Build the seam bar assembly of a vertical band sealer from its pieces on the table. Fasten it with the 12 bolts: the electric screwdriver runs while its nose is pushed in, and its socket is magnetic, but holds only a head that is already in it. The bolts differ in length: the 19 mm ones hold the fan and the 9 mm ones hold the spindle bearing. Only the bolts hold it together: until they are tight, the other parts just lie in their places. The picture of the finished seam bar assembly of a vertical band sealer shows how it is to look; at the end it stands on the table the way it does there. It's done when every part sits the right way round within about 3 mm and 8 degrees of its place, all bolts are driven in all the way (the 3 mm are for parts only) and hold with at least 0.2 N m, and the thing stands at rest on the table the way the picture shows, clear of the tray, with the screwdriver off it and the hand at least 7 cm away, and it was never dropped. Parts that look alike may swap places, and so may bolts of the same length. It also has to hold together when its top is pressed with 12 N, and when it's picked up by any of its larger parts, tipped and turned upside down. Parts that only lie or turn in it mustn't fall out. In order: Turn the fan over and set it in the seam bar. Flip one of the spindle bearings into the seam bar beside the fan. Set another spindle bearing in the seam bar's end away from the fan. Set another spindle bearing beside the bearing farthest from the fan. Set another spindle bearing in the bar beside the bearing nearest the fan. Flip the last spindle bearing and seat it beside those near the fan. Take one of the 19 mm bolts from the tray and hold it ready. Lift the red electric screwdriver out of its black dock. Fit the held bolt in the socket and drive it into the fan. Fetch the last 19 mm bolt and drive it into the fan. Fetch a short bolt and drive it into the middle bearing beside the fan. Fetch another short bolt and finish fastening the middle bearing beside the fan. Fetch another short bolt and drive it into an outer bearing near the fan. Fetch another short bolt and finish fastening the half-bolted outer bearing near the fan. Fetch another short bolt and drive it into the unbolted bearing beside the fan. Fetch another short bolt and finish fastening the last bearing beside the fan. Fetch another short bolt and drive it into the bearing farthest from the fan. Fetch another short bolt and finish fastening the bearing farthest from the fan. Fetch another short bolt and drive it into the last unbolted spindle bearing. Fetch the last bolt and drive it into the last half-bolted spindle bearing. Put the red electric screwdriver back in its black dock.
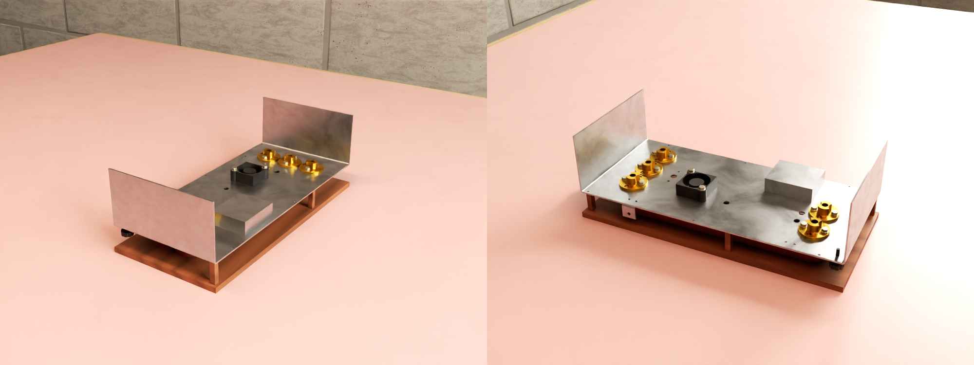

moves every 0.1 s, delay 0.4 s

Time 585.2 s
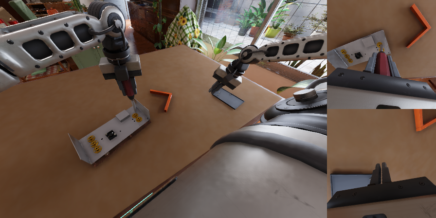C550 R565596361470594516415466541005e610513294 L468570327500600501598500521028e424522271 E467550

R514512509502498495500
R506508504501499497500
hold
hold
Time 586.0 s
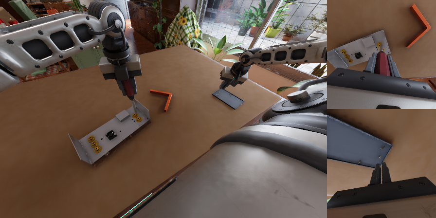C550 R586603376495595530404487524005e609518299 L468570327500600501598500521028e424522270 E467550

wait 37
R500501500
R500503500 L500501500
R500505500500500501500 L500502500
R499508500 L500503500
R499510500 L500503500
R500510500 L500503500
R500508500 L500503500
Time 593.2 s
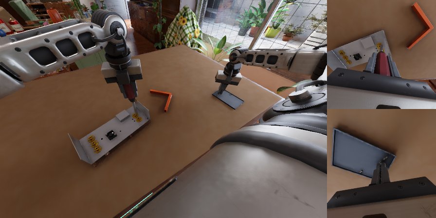C550 R584610372499600499404500528001e604532307 L468574327500600501598500521028e424524271 E467550

hold
hold
hold
hold
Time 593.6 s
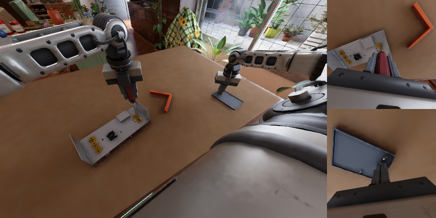C550 R587614371499600500404499528001e607535306 L471577326500600501598500521028e427526269 E467550

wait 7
L500502500
L500505500
L500507500
L500508500
hold
hold
L500505500
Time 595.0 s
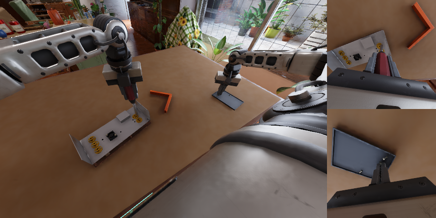C550 R587614371499600500404499528001e607534306 L471578326500600501598500521028e427526269 E467550

hold
hold
hold
L500505500
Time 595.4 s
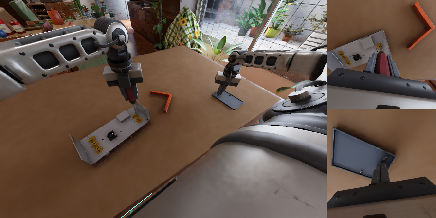C550 R587614371499600500404499528001e607535306 L471579326500600501598500521028e427527269 E467550

L500506500
hold
L500506500
hold
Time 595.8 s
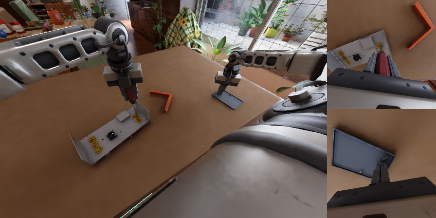C550 R587614371499600500404499528001e607535306 L471579326500600501598500521028e427527269 E467550

hold
R499500501
R499497501
R496492498500500501500
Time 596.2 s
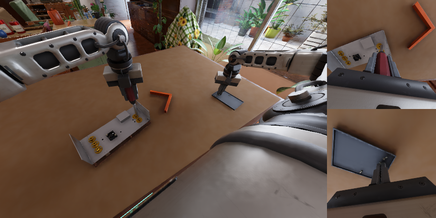C550 R587614371499600500404499528001e607534306 L471579326500600501598500521028e427527269 E467550

R491487493499502503500
R483485487497504506500
R473484480495507509500
R464485473493509512500
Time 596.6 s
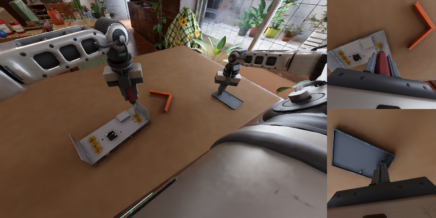C550 R587614371499600500404499528001e607534306 L471579326500600501598500521028e426527269 E467550

R457489468491511515500 L500506500
R454493465490512516500
R454495464489512516500
R454496465488511516500
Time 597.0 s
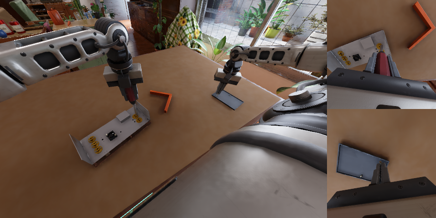C550 R580607365491600496406493534001e609529303 L471579326500600501598500521028e426527269 E467550

R453496467487511516500
R452496467486511515500
R451495466486511515500
R452494465485510515500
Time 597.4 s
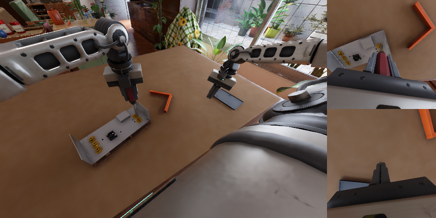C550 R561603350468594486417479551001e611524300 L471579326500600501598500521028e426527269 E467550

R453494465485509515500
R454493465484508514500
R454492466484508513500
R453492466483508513500
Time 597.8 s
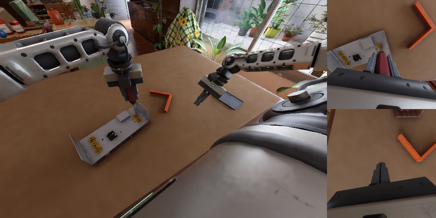C550 R540601336445580476432474568001e611523300 L471579326500600501598500521028e426527269 E467550

R453493467483507514500 L500505500
R454493468483506513500 L500506500
R456493469484505512500
R458494470485504511500
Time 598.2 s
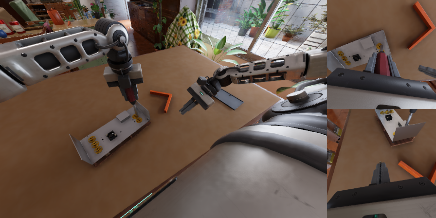C550 R520598321427561468447479582001e610528302 L471580326500600501598500521028e426527269 E467550

R462495474488503509500
R469496481492502505500 L500506500
R478497487496501503500
R487498493 L500507500
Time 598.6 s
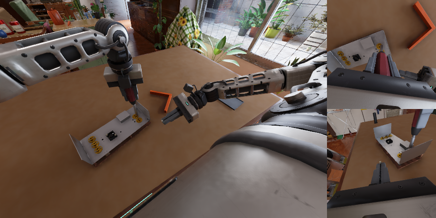C550 R500594306415537463458492590001e606539306 L471580326500600501598500521028e426527269 E467550

hold
L500508500
hold
hold
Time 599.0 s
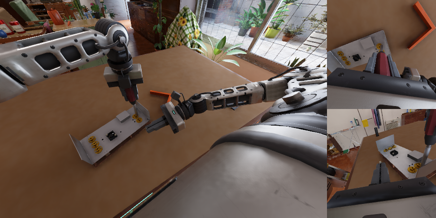C550 R486592297411523462461500592001e601551309 L471580326500600501598500521028e427527269 E467550

hold
hold
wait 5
L500503500
L500497500
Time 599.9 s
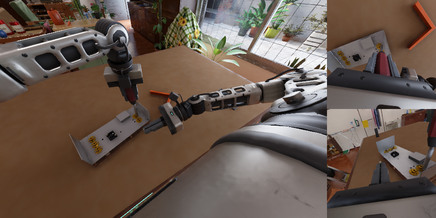C550 R485592297410523462461500592001e600552310 L471580326500600501598500521028e427527269 E467550

L501491498500501500500
L502486495500502500500
L506477488499503500500
L509475481499504500500
L512475473500506500500
L515476466500508500500
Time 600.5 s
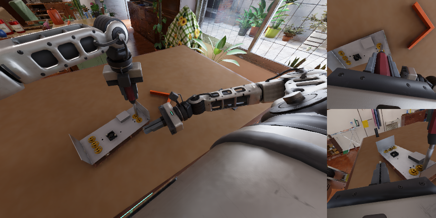C550 R485592297411523462461500592001e600552309 L472577325500600501598500520028e426526269 E467550

L517477462499509500500
L517480462499509500500
L515484466499508500500
L513488471499507499500
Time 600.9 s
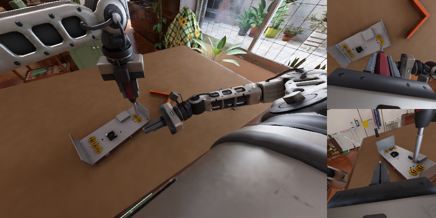C550 R485592297411523462461500592001e600552309 L476567316500600501599500512028e424521267 E467550

L510493479499505499500
L506497487499503500500
L503499493
hold
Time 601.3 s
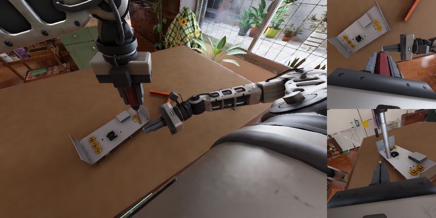C550 R485592297411523462461500592001e600552310 L483559301500600500600500500028e421516265 E467550

hold
hold
Le500495498
Re499497502
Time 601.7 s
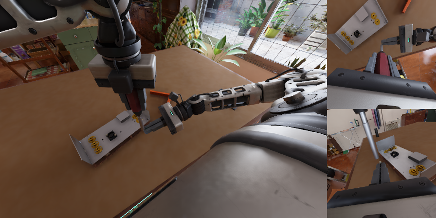C550 R485592297411523462461500592001e600552309 L485558295500600499600500496028e421515265 E467550

hold
hold
hold
hold
hold
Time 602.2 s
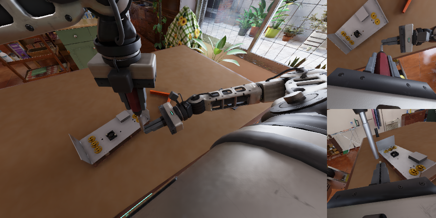C550 R485592297411523462461500592001e600551310 L485558296500600499600500496028e421513264 E467550

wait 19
L500500500500501500500
L500501502500504500500
L501502504500507500500
L501503504500509500500
L500503503501509500500
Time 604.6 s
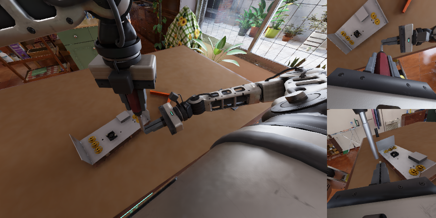C550 R485593297411523462461500592001e600551310 L485558296500600499600500496028e421514264 E467550

L500503502
L500502501500502500500
L500502500
L500502499
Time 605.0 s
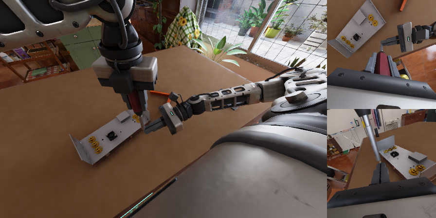C550 R485593297410523462461500592001e600551310 L485560297500600499599500485028e421515265 E467550

L500502499
L500502500500498500500
L500501501500492500500
L500500501500487500500
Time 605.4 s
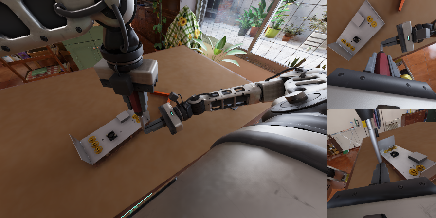C550 R485593297410523462461500592001e600551310 L485561297500600500598500481028e421516265 E467550

L500500500500494500500
R500499499 L500500499501506500500
L500499499501514500500
L501499500500517500500
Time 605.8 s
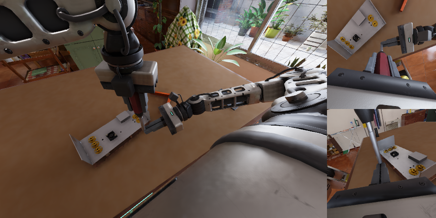C550 R485593297410523462461500592001e600551310 L485562297500600499599500489028e421516265 E467550

L501500501500515500500
L501500501500509500500
L500500501500498499500
L499500500501488499500
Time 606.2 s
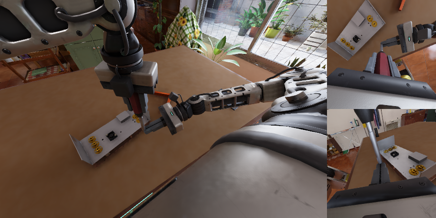C550 R485593297410523462461500592001e600551310 L485562297500600500598500479028e421516265 E467550

L499500500501490500500
L500500500500496500500
L500500500500499500500
L500500500
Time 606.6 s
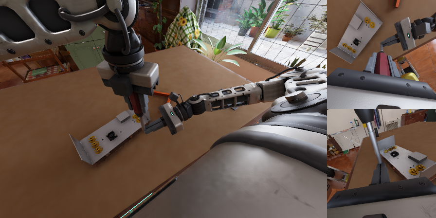C550 R485593297410523462461500592001e600551310 L485562297500600499596500474028e422517265 E467550

Le500496499
hold
hold
hold
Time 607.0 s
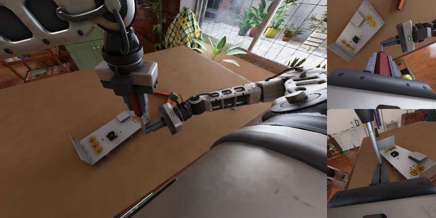C550 R485593297411523462461500592001e600551310 L485562297500600499598500480028e421516265 E467550

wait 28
R500500500499500500514
R500500500499500500508
R500500500500500500500
hold
R502500502 L500498501
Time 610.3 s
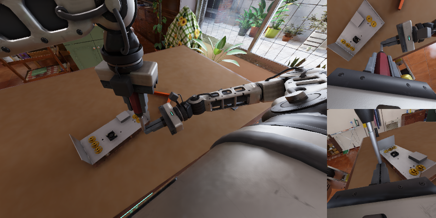C550 R485593297411523462461500592001e600551310 L485562297500600499598500480028e421515265 E467550

R507500505 L498496503
R514501509501500497500 L495494507
R523501515502500494503 L490495515
R532502520504500490503 L485498523
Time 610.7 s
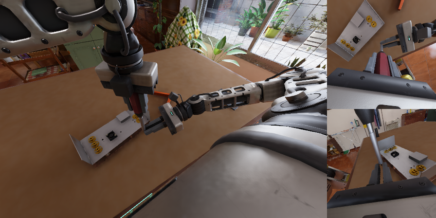C550 R485592296411523462461501592009e600551310 L485562297500600500598500480028e421515265 E467550

R540504524505500486497 L479502529501500500500
R544505526506499483500 L476507532
R545505527507500481500 L476513532
R545506527507500480500 L479518528
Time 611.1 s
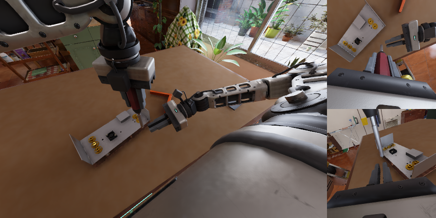C550 R491593301412528462461501592010e603546309 L483560301500600500598500480028e421515265 E467550

R546507528507500480500 L484520523
R547507529507500480500 L490520516
R547507529507500480500 L495516509
R546506528507500480500 L498511504
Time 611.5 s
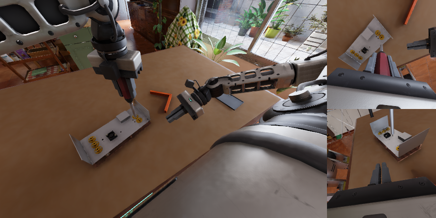C550 R509595311421551466461502592005e609531303 L473563314501600500598499480028e421518265 E467550

R546504528508500480500
R547502528508501480500 L500500500
R548503529508501480500
R548503529508500480500e500498498
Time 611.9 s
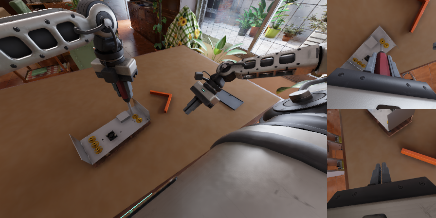C550 R530597324440575472462504592005e612522298 L468572321500600500598500480028e422522266 E467550

R548502528507500480500
R548501528508501480500
R547501527508501480500
R547501527508500480500
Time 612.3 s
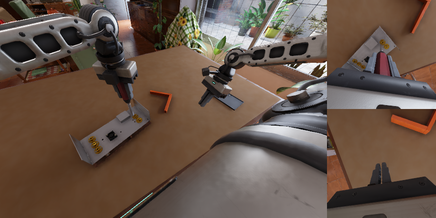C550 R550599336465592483464504593005e612517296 L468573322500600501598500480028e422523267 E467550

R547500528508500481500
R547501528509501481500
R545503526509501481500
R541506524507500483500
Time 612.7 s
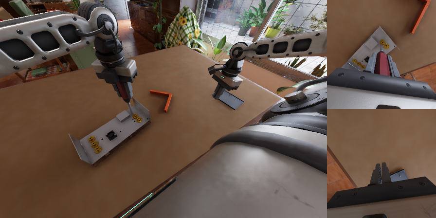C550 R571599348494600493467504594005e612516296 L468572322500600501598500480028e422522266 E467550

R534510521506500486500
R525512517505500490500
R514512511503500494500
R507509505
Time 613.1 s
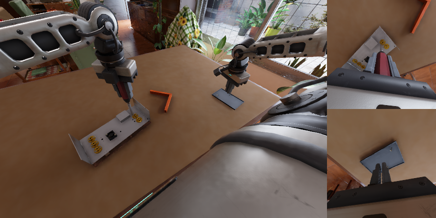C550 R592599360523597506468502595005e611517298 L468572322500600500598500480028e422522266 E467550

R502505502
hold
hold
hold
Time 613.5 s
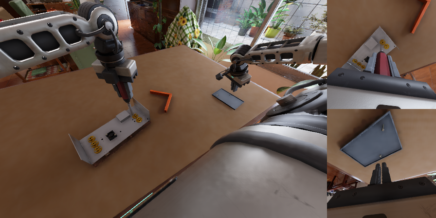C550 R603604367538592512469501595005e610522301 L468572322500600500598500480028e422522266 E467550

hold
hold
hold
hold
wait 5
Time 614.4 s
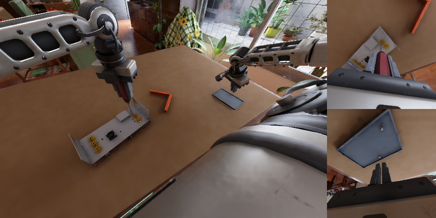C550 R604605368538592512469500595005e610523302 L468572322500600500598500480028e422522266 E467550

hold
hold
hold
hold
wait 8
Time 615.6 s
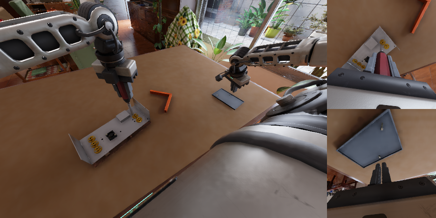C550 R604605368538592512469500595005e610523302 L468572322500600500598500480028e422522266 E467550

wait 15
R501501500 L499500501
R501503500500501499500 L499502501
R502505499500502499500 L499504501
R502507499500503500500 L499504501
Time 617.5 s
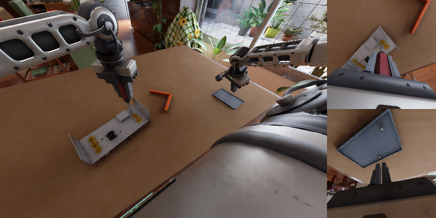C550 R604605368538592512469500595005e610523302 L468572322500600500598500480028e422522266 E467550

R502509499500503500500 L500504501
R501510500500502500500 L500504500
R501509500 L500504500
R500507500 L500503500
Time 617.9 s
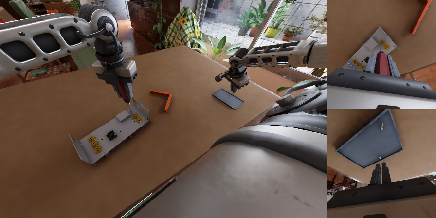C550 R604606368539591512470501595005e610524302 L468573322500600500598500480028e422523267 E467550

R500505500 L500503500
R500503500 L500502500
R498501499
R495500498
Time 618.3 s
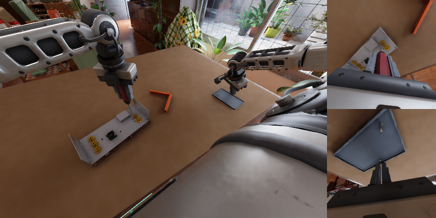C550 R605610368539591510473501596005e609527303 L468575322500600500598500480028e422524267 E467550

R494500498
R494500498
R493500498
R493500499
